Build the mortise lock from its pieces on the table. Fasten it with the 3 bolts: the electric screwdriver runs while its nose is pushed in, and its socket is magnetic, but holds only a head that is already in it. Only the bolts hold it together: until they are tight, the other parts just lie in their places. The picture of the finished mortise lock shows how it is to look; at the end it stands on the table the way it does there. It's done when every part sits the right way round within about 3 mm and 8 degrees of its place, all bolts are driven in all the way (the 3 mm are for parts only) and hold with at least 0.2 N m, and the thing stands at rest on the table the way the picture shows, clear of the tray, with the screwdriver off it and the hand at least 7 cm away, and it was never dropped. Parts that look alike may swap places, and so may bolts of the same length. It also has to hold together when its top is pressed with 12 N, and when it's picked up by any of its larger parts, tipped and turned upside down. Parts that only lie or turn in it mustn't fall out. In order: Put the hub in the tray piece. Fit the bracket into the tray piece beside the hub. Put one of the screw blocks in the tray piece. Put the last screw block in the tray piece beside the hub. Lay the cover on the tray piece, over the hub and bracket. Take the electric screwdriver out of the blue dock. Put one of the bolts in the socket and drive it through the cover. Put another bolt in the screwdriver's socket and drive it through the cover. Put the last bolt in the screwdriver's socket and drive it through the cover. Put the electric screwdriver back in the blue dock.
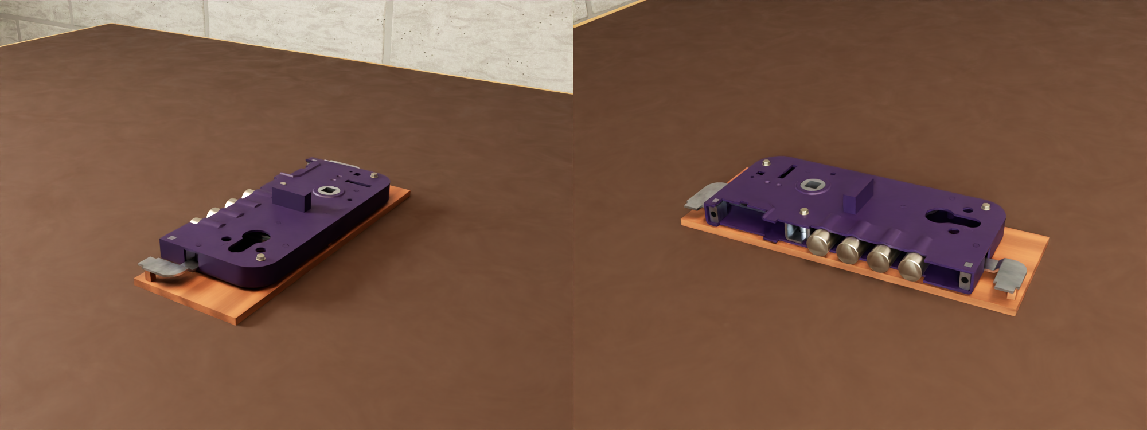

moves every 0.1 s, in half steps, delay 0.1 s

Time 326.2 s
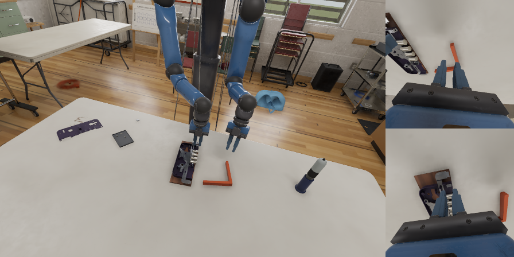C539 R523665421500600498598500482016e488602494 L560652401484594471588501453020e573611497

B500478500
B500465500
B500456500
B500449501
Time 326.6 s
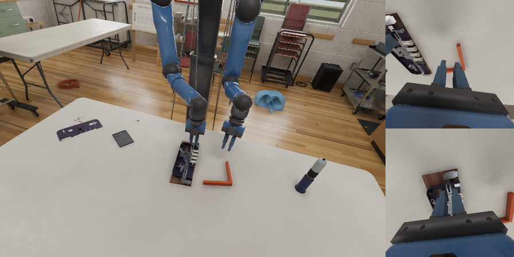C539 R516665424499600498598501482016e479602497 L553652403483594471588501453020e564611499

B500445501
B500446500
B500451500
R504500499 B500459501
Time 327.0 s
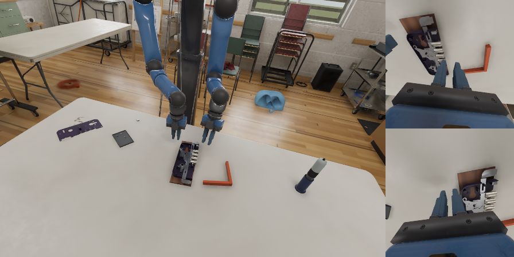C539 R492665431500600498598500482016e457602504 L529652411484594471588500453020e542611507

B500469501
B500481500
hold
hold
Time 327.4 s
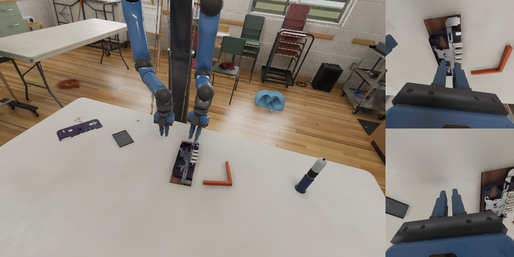C539 R478665436500600498598499482016e443602508 L516652415485594470589500453020e528611511

hold
hold
hold
hold
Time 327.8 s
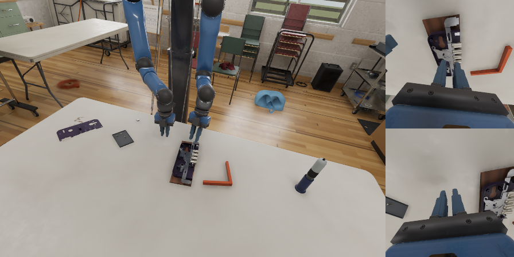C539 R480665435499600498598500482016e444602508 L517652415484594471589501453020e528611511

hold
hold
hold
hold
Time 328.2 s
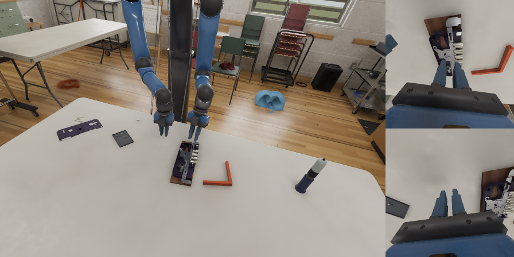C539 R479665436500600498598500482016e443602508 L516652415484594471588500453020e528611511

hold
hold
hold
hold
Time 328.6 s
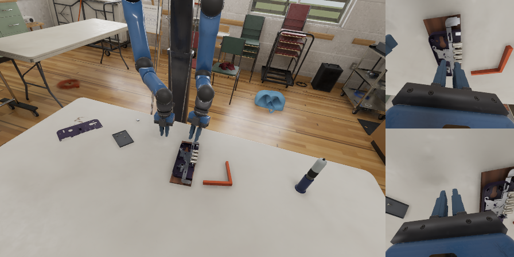C539 R479665436500600498598500482016e443602508 L516652415484594471588501453020e528611511

hold
hold
hold
hold
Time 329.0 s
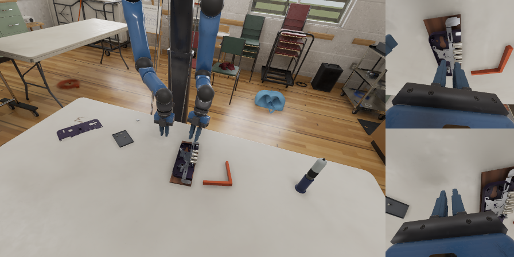C539 R479665436500600498598500482016e443602508 L516652415484594471588501453020e528611511

hold
R492500503496500501529
R477500509490498501500
R458504517482496502500
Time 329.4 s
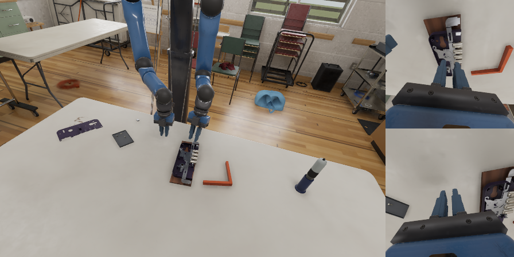C539 R478665436499600497598500482016e443602509 L516652415484594471588501453020e528611511

R442506521474496503500
R429506525470496504500
R423502528468496502500
R421502530466496502500
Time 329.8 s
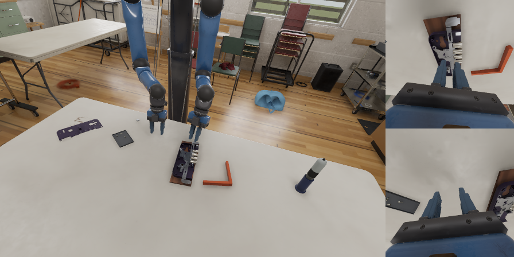C539 R466666440498598479599499485045e434608525 L516652415484594471588501453020e528611511

R421502530466494504500
R423500532467494506500
R425500532464496505500
R427500531464496505500
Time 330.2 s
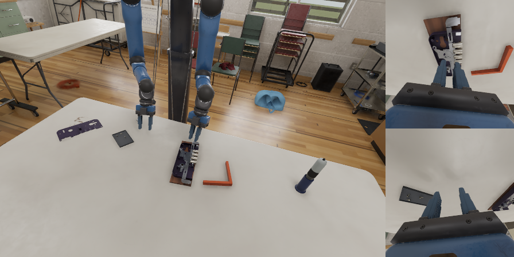C539 R449666447497589455599499490045e424611549 L516652415484594471588501453020e528611511

R425500532466496504500
R433504529470496504500
R446512523474496503500
R463520513482498502500
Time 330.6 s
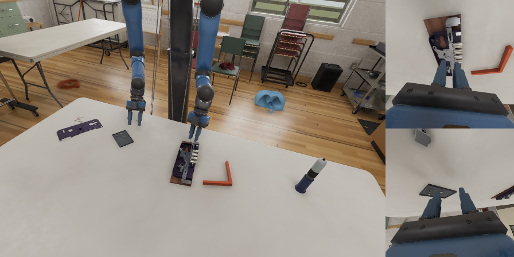C539 R433667454496575434600499493045e421607570 L516652415484594471588501453020e528611511

R482526504492500501500
R494524501
hold
hold
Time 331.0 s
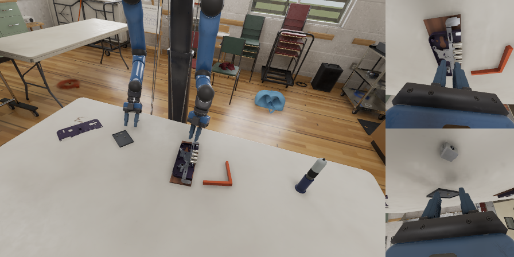C539 R428671456496570428600500495045e423606574 L516652415484594471588501453020e528611511

hold
hold
hold
hold
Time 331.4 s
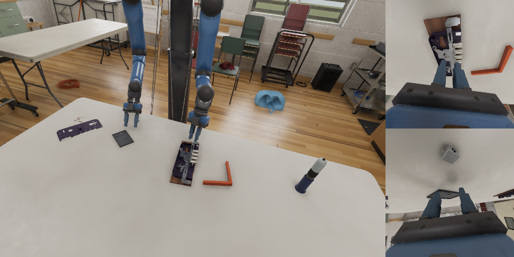C539 R428672456496570428600500495045e423606574 L516652415484594471588501453020e528611511

hold
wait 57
R501502504504496501478
R502504514513488504500
R503502522519482508500
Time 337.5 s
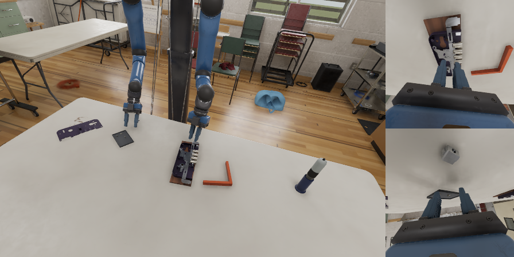C539 R428672456497571429600500496045e423606573 L516652415484594471588500453020e528611511

R503502526521478509500
R506504528523476509500
R505502526523476507500
R503502526523478507500
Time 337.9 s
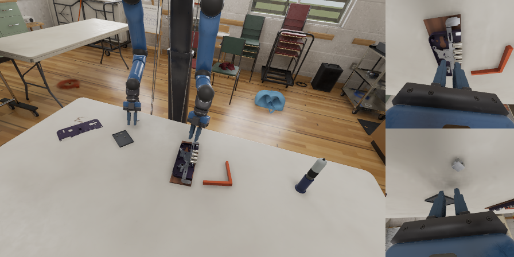C539 R429673462502581441599506512023e425606574 L516652415484594471588500453020e528611511

R501502526523478509500
R501504526523478509500
R501502526523478507500
R502502528523478509500
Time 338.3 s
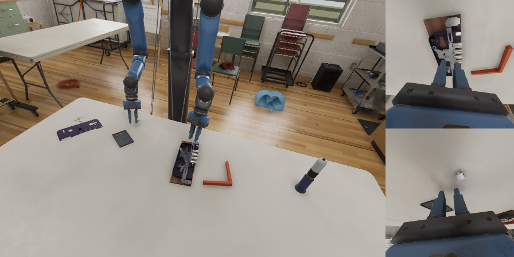C539 R429673467506589455596508528023e426607571 L516652415484594471588500453020e528611511

R502500528523478509500
R502500528523478509500
R499502526523478509500
R501502526523478509500
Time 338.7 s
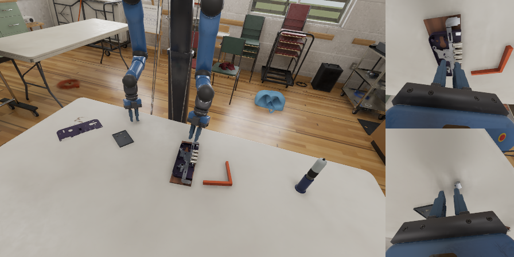C539 R430673474506597475588507548023e425608568 L516652415484594471588500453020e528611511

R501500526525478507500
R501502526523478507500
R501502524519480508500
R498500518515486506500
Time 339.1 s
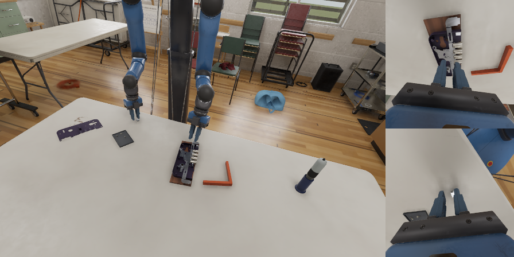C539 R430674480503600493578502563023e425609563 L516652415484594471588500453020e528611511

R499498508508494503500
hold
hold
hold
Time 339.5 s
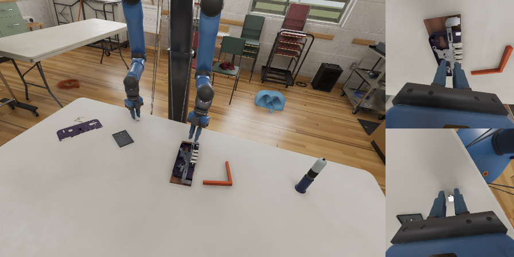C539 R430674482500600500574500568023e425609561 L516652415484594471588500453020e528611511

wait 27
R500502500
R500508500500496500500
R500514498
R502514498500498500500
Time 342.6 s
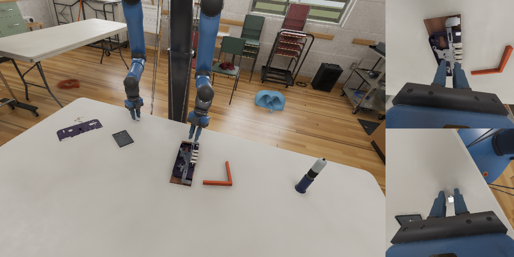C539 R430675482500600500572500569023e425609561 L516652415484594471588500453020e528611511

R502510500
R500506500
hold
hold
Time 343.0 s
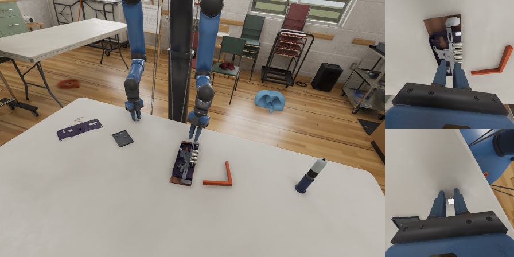C539 R430677482500600500572500569023e425609560 L516652415484594471588500453020e528611511

R500500500500500500494
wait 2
R500498500
R500498500500500500494
hold
